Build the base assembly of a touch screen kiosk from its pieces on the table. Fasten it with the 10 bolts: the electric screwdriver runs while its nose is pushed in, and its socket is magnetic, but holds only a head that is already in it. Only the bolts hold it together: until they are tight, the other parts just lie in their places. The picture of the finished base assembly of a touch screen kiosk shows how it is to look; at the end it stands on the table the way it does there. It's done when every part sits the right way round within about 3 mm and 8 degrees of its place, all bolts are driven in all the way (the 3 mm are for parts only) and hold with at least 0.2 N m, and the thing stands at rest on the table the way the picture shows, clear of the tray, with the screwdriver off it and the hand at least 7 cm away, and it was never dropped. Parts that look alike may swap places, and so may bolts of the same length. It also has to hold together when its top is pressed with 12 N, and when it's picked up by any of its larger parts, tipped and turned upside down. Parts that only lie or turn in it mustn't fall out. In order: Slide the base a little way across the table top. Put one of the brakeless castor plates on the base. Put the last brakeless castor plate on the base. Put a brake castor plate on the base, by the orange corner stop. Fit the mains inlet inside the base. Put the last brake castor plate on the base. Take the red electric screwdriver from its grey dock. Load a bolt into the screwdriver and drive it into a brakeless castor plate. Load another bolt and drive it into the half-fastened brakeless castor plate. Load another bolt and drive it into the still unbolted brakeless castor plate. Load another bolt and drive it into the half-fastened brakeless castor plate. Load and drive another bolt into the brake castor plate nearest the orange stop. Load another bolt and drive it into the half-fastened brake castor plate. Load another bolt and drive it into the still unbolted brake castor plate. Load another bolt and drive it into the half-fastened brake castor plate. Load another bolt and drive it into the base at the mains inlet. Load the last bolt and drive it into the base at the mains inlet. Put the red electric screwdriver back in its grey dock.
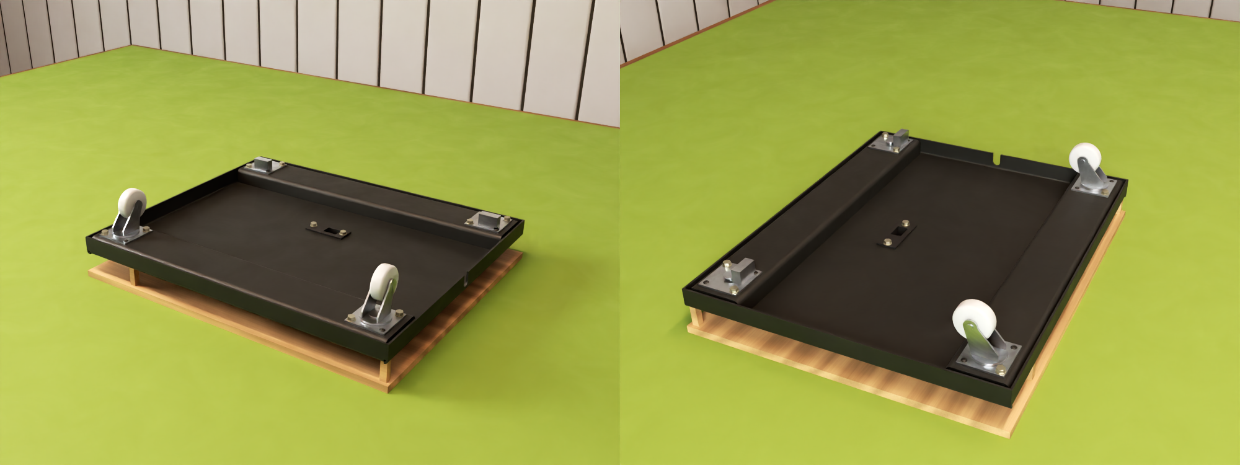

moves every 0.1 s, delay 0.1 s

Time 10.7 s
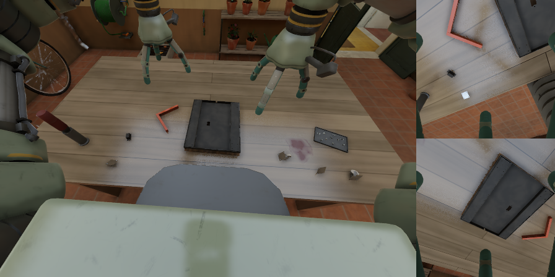C558 R543565331500600500400500506142t500418647i571541647m429541647e605526306 L460569368501600499600499494142t500582647i571459647m429459647e410519319

R500499499 L500499499
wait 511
R501499498 L500500497500499500500t500498501i498501501m502501501
R507501496 L502504492500496500500t500495502i493504503m507504503
R515504494 L506510485500491500500t500489503i485508505m515508505
R526508491 L513520476500483500500t500480505i473516506m527516506
R537511488 L520529468500476500500t500481504i474515504m526515504
R546514486 L525535464500472500500t500477502i469518500m530518500
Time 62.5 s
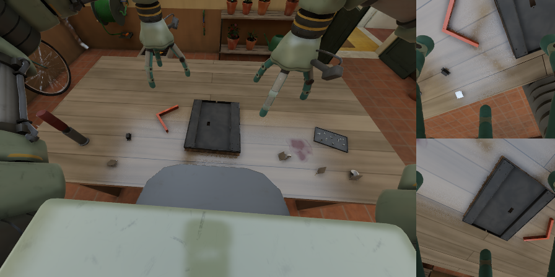C558 R547566330500600500400500506142t500418647i571541647m429541647e609527303 L462572364501600499600499503121t500571650i558466651m442466651e408521319

R552516485 L526537462500470500500t500487499i483510498m517510498
R553517485 L525537462500469500500t500486497i484509495m516509495
R553516485 L524537461500468500500t500490496i490506494m511506494
R551516485 L523538459500468500500t500501498i504498498m497498498
R550516485 L523539459500468500500t500501497i510494498m490494498
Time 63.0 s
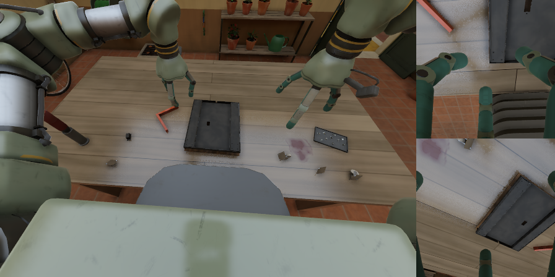C558 R567573325500600500400500505142t500418647i571541647m429541647e625532289 L472587350500600500590500544054t500545650i526485649m474485649e407533322

R549517486 L523539459500469499500t500512498i523487499m477487499
R546516488 L523539461500469499500t500494498i505497499m495497499
R537513490 L524537462500469499500t500501499i507496499m493496499e519543507
R525508492 L525536463500468500500t500502499i505497499m495497499
R512503495 L526536464500468500500t500515500i514492500m486492500
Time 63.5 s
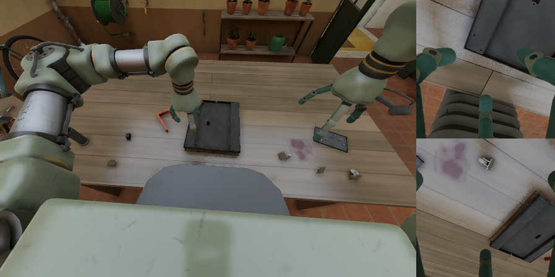C558 R587580320500600500400500506142t500418647i571541647m429541647e636538272 L482604334500600500562499578075t500546647i539477647m461477647e412549325

L526538465500468500500t500515500i514492500m486492500
L525538464500470500500
R499498499 L523535466500472500500
L517526471500478500500
L511517479500484499500
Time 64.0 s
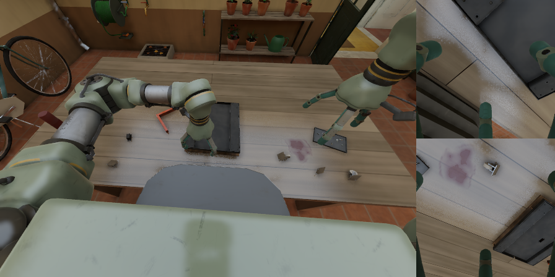C558 R590582319500600500400500506142t500418647i571541647m429541647e637539269 L493621319500600500523500597109t500562647i554469647m446469647e424568327

L505508488500491499500
hold
hold
hold
hold
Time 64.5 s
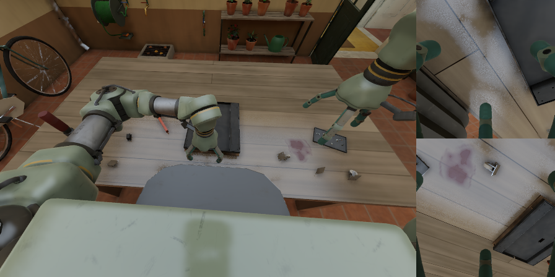C558 R590582319500600500400500506142t500418647i571541647m429541647e637539269 L496625314500600500508500600110t500563647i555469647m446469647e427574326

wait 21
L499500499
L499504498
L498510497
L498518495
L498523494
L499525494
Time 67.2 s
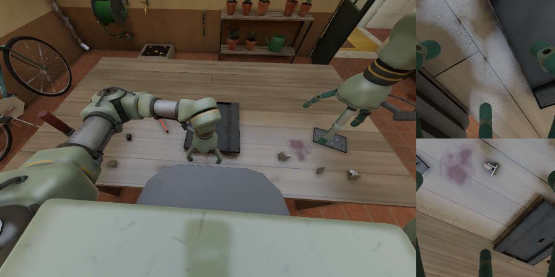C558 R590582319500600500400500506142t500418647i571541647m429541647e637539269 L495628314500600500509500600110t500563647i555468647m446469647e427576325

L499523495e500511496
L499517493
L500511490e502502500
L499507485
L499505482
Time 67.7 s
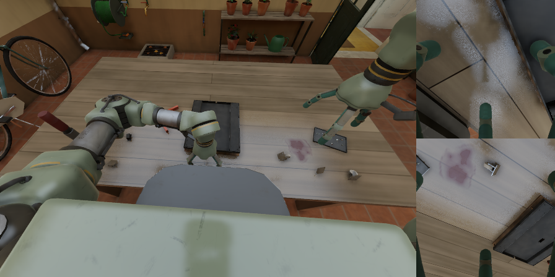C558 R590582319500600500400500506142t500418647i571541647m429541647e637539269 L496637311500600500509500600110t500563647i555468647m446469647e427580324

L498504478500499500500
L498503475e506503500
L499502474499499500500t500492502
L499500476t500484503e508498502
L500499483t500476505
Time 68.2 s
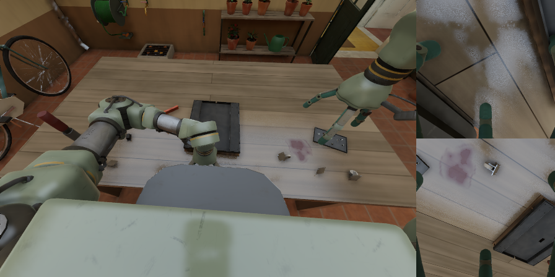C558 R590582319500600500400500506142t500418647i571541647m429541647e637539268 L496639305501600502507498600122t500581643i555468647m446469647e429580323

L500496492t500470505
L500491502499500501500t500469504
L500485508t500472502
L500475506t500475500
L499467502t500478499
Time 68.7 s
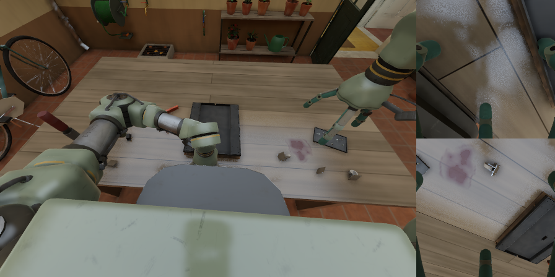C558 R590582319500600500400500506142t500418647i571541647m429541647e637539268 L496637304500600501506499600112t500566647i555468647m446469647e430578325

L499468498
L499475499t500504500
Lt500515501
Lt500516501
Lt500511500
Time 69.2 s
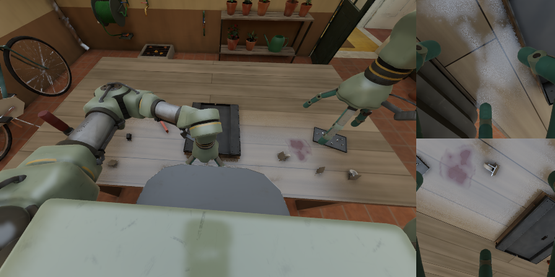C558 R590582319500600500400500506142t500418647i571541647m429541647e637539269 L496627305500600501507499600103t500552647i555468647m446469647e431571328

hold
L499498499
hold
hold
hold
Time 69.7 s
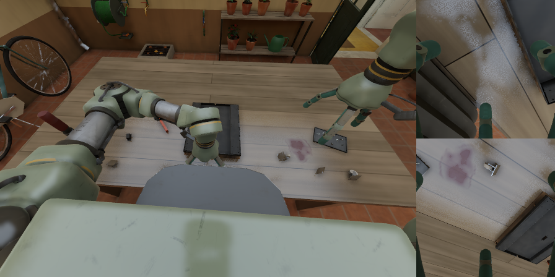C558 R590582319500600500400500506142t500418647i571541647m429541647e637539269 L496626305500600501507500600110t500563647i555468647m446469647e431571327

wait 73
Lt500496500i497501500m502501500
L501501501t500492500i494503500m506503500
L503504505t500485499i485509500m515509500
L508508511t500479498i476514498m525514498
L511511516t500476497i471517495m529517495
L513514517t500476495i472516492m528516492
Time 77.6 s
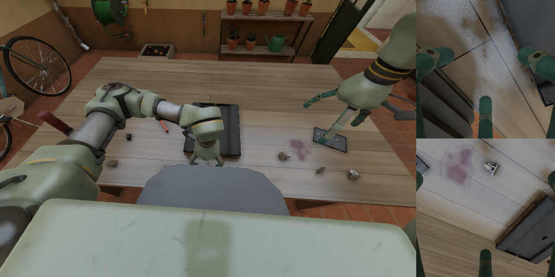C558 R590582319500600500400500506142t500418647i571541647m429541647e637539269 L498628308500600500507500600071t500544646i537479646m463479646e431572327

L512515515t500502501i505497501m495497501
L508516510t500510503
L504517505
L502515500
L501512497
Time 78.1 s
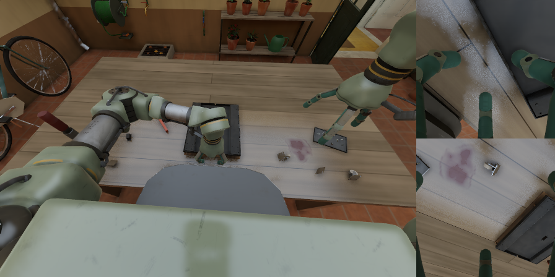C558 R590582319500600500400500506142t500418647i571541647m429541647e637539269 L502635313500600500507500600067t500542647i536479646m465479646e434575327

L500508492
L499505488500500499500
L498503484
L497504481
L496504478
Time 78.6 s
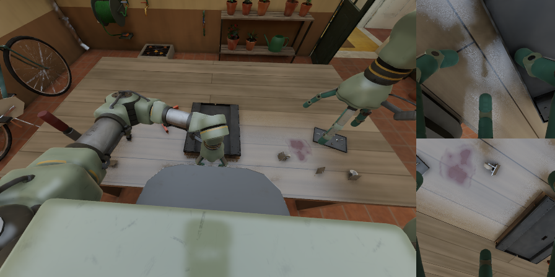C558 R590582319500600500400500506142t500418647i571541647m429541647e637539269 L502638309501600502506498600072t500547647i537479646m463479646e434578326

L496503476t500495499
L496503473t500490499
L496502471t500484499
L497501471t500477499
L497501472t500469499
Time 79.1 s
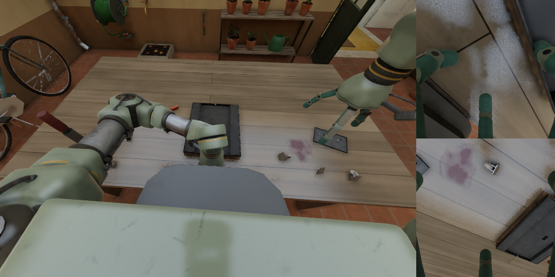C558 R590582319500600500400500506142t500418647i571541647m429541647e637539268 L502638302502600503506497600084t500564646i537479646m463479646e436579324

Lt500463498
L497500486t500459497
L498500498t500464494
L498500508t500468493
L498495512t500472493
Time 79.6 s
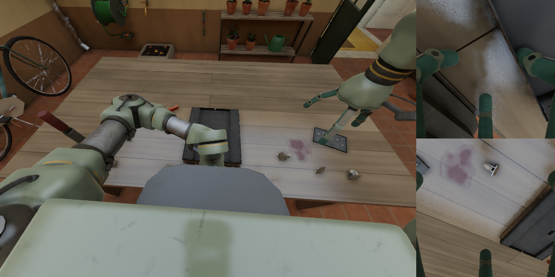C558 R590582319500600500400500506142t500418647i571541647m429541647e637539269 L502638300501600503506497600070t500544647i537479646m463479646e437580325

L498488512t500477494
L499478508t500484495
L499470504t500490496
L500470501t500497499
L499476500t500516504
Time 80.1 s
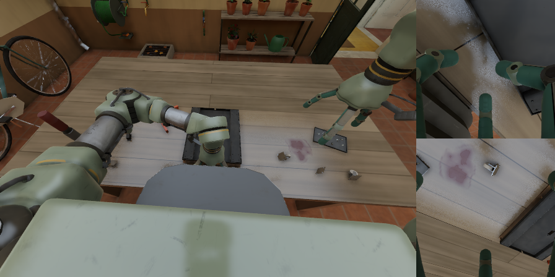C558 R590582319500600500400500506142t500418647i571541647m429541647e637539269 L502631304501600501507499600055t500521641i537479646m463479646e436576327

L499485500t500520505
Lt500518504
hold
L499498499
hold
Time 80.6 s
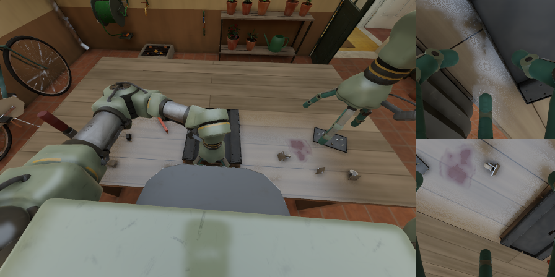C558 R590582319500600500400500506142t500418647i571541647m429541647e637539269 L502626304501600500507500600069t500542647i537479646m463479646e436572328

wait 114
R499500499501499500500t500503500i498499500m502499500 L497498500
R498504499501496501500t500509503i488493504m512493504 L492495502
R497511499501492503500t500518505i477487506m523487506 L483491505
R497521499501485506500t500527504i465480504m535480504 L471485508
R497530499501480509500 L460480511
